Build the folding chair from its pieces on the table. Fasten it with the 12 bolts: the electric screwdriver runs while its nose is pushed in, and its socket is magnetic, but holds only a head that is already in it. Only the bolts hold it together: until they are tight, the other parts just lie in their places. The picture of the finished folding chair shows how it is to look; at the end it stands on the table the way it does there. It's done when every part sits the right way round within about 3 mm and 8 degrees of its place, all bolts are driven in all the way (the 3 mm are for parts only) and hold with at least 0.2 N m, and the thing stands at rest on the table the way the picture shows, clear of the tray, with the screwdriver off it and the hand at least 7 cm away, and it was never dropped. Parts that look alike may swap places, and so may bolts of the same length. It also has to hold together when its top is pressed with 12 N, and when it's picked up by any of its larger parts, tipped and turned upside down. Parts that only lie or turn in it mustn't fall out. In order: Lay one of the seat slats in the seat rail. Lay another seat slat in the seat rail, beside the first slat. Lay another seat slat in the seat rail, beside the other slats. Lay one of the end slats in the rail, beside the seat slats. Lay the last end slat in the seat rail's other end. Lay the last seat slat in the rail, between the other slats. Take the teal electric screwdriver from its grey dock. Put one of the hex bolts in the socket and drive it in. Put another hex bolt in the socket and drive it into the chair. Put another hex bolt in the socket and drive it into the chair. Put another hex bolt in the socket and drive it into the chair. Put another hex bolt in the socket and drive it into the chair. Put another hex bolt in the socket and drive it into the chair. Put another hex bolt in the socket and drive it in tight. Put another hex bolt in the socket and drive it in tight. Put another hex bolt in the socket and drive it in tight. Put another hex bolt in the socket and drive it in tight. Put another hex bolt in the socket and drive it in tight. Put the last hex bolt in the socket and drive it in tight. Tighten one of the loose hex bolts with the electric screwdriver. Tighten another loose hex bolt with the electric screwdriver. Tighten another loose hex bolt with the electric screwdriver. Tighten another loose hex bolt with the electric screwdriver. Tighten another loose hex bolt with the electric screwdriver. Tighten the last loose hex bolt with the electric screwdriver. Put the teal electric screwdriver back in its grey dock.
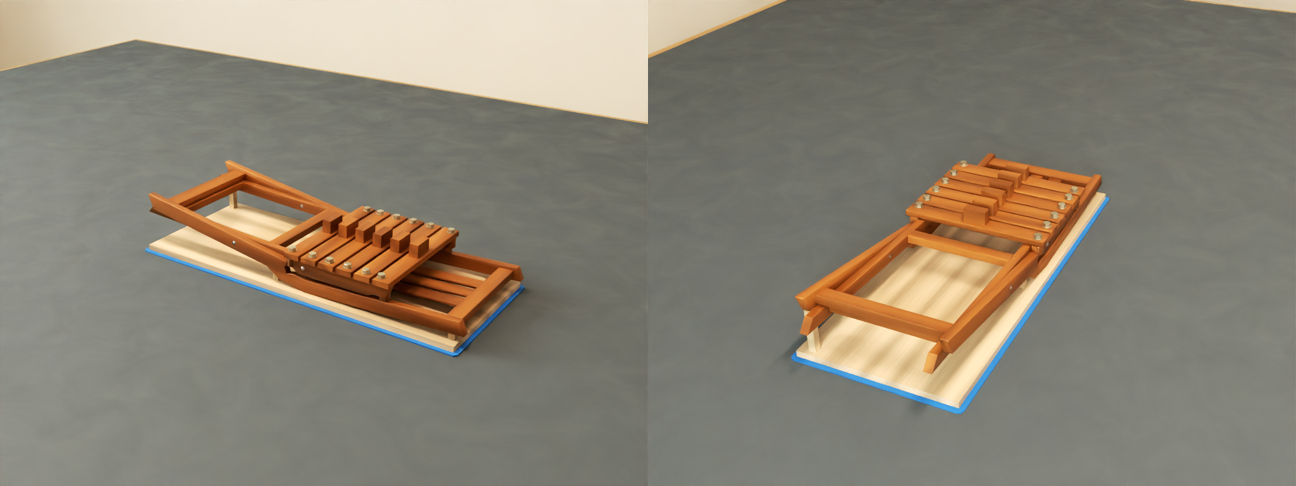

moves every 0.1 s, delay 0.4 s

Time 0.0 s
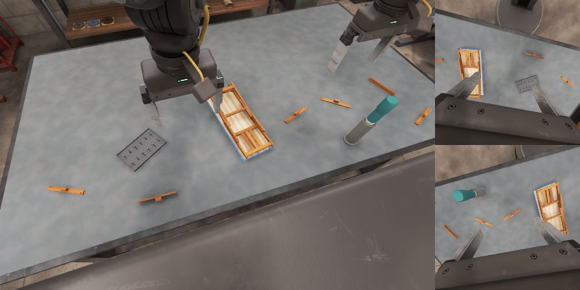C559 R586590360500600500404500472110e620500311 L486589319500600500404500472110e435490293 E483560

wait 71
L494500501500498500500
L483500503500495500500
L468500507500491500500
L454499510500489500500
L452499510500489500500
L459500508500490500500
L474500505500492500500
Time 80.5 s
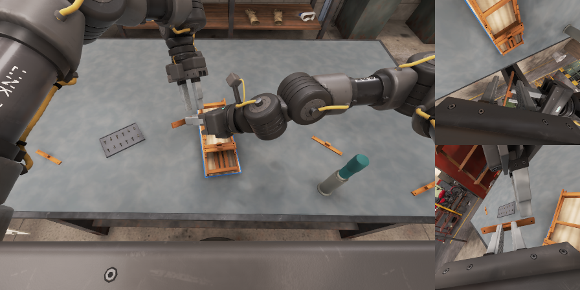C558 R483613341422549538560544567017e601572326 L482615354517576438579452462036e452535333 E500558

R521506500494501495500 L445510494508499503500
R523518506488504489500 L445512495508499504500
R520528510483506483500e482461512 L445515496508499504500
R517534514480508478500 L445516496508498503500e448506487
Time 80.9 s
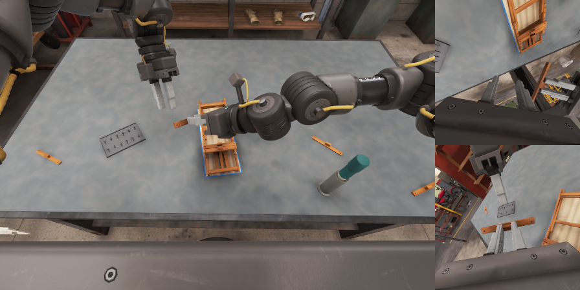C558 R486612340422550538561544566017e604570325 L461617354515582445581458459036e431531334 E500558

R515536517480509476500 L443517494508498503500
R514535517481510476500 L443516493508499503500
R514538514482511476500 L444519493508499503500e454508482
R515538513483512476500 L445518494508499503500e454513480
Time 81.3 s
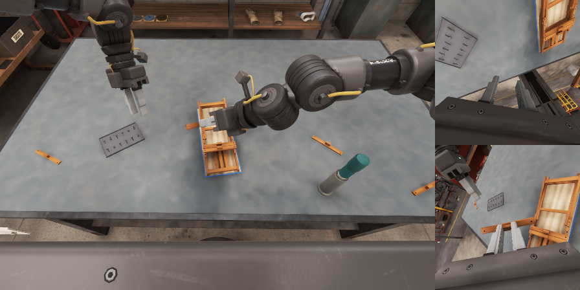C558 R494620343436570530573543553017e599556328 L439621353512588455583466456036e409529330 E500558

R513539513484512476500 L444518494508498503500
R509537510485512476500 L443518492508498503500
R506532506487511476500 L443516491508498503500e459513472
R504524503491508481500 L444515491508499503500
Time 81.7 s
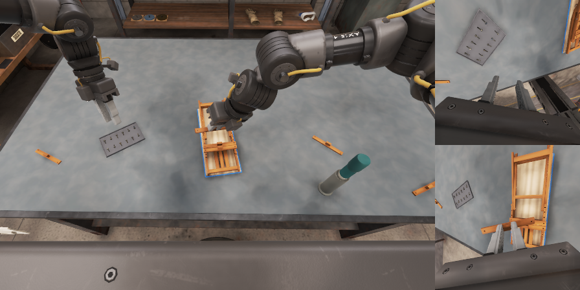C558 R500636349465592516590529532017e582551333 L417629351510593465585474455036e390533323 E500558

R503518501496505489500 L445516492508499503500e463518471
R502511501499502496500 L444516493508498504500
L445518492508498504500e469518470
R500502500500500500500 L446521492508498503500
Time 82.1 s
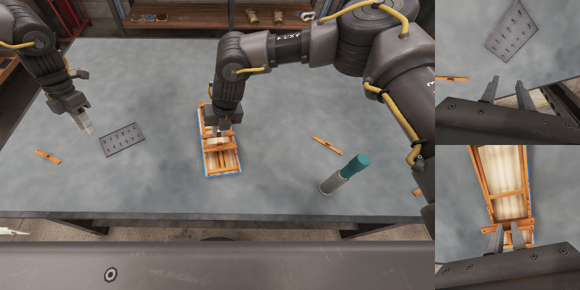C558 R503647352493600502599507516017e564552335 L398635348508596474587481454036e378536315 E500558

L448522492508499503500e473524469
L450523494508499503500
L450525497509498503500
L460524499508498502500e488520482
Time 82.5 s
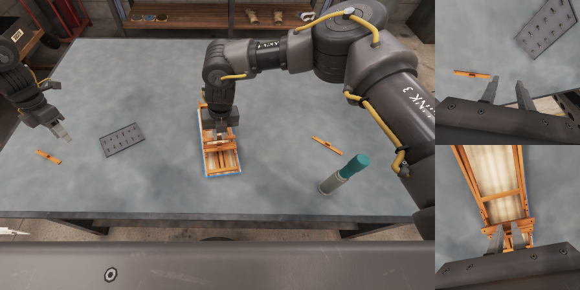C558 R503651352499600500599501512017e555555334 L373643345504599486589490455036e362544301 E500558

L471523498506499502500
L484519498
L493516500502500501500
L499509502
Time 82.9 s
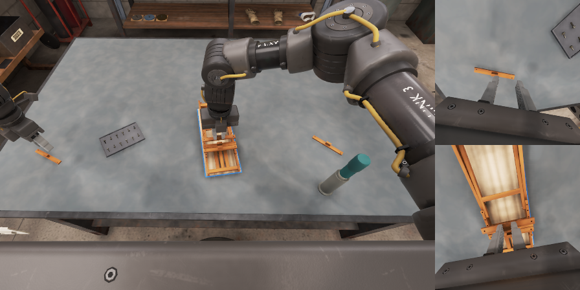C558 R503652352499600500599501512017e556556334 L354653344501600497590498456036e355554293 E500558

L500505502
hold
hold
R500500500
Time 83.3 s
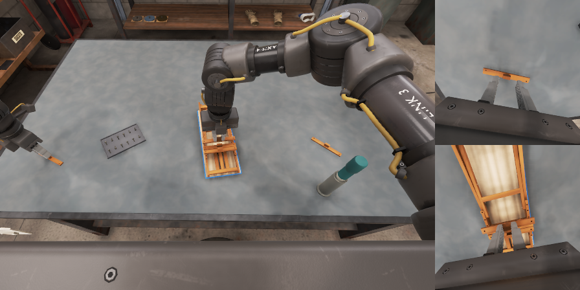C558 R503654352499600500599501512017e555557334 L350661344500600500590500456036e355559291 E500558

hold
hold
hold
hold
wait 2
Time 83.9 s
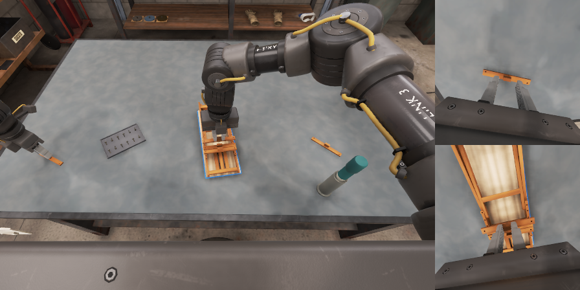C558 R503654352499600500599501512017e555557334 L350662344500600500590500456036e355560292 E500558

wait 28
R501503500 L500504499
R501506500500500499500 L499510499
R500508500 L498512499500501500500
R499508500 L499510500
R499507500 L499507500
R500505500 L500503500500500500476
R500503500
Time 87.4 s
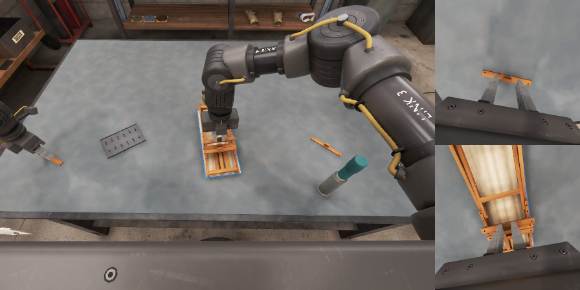C558 R503656352500600500599500512017e554558334 L349665344500600500590500456036e355561292 E500558

R500503500500500500514
R499502499500500500513 L500500500
L500500500500500500492
hold
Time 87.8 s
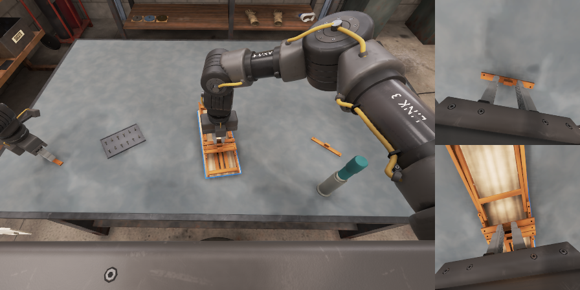C558 R503658352500600500599500512017e554560334 L349666344500600500590500456028e356562293 E500558

hold
L500495500
R501499500 L500487500
R501494500 L507475501500499500500
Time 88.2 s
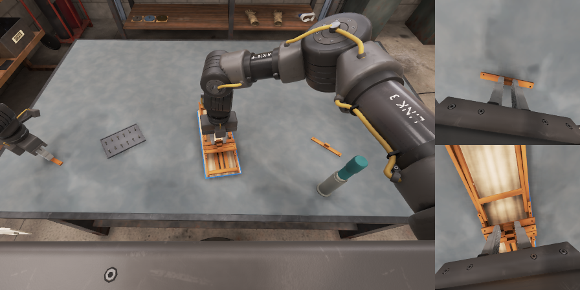C558 R503658352500600500599500512030e553560334 L349666344500600500590500456017e356562293 E500558

R502487500500500500506 L517466501500498500500
R509479500500501500500 L534467500500497500500
R520474500500503500500 L547474498500496500500
R536477501500507500500 L557483498500494500500
R549484501500511500500 L560488500499493499500
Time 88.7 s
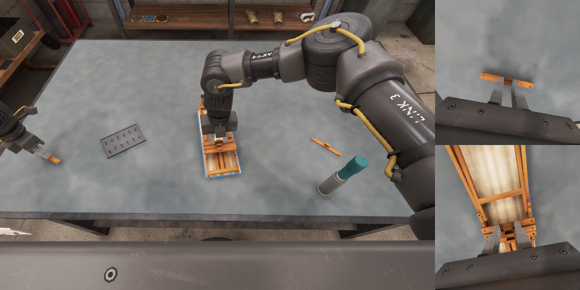C558 R503658352500600500599500512030e554560334 L350662344500600500590500456017e355560291 E500558

R557492501500514500500 L562492501499493499500e512495519
R559496501500514500500 L563493501499494500500
R561499501500514500500 L564494500500494500500
R561503499500514500500 L561496499500493500500
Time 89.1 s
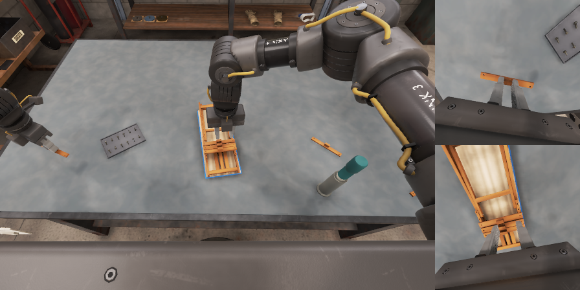C558 R512648352500600500600500506036e567553335 L369651343500600501593501462017e354555291 E500558

R561502500500514500500 L561496500500493499500e523500529
R559502500500514500500 L563497501500493499500
R559504500500514500500 L566495500500493499500
R560506500499514500500 L567495498500493500500e539492537
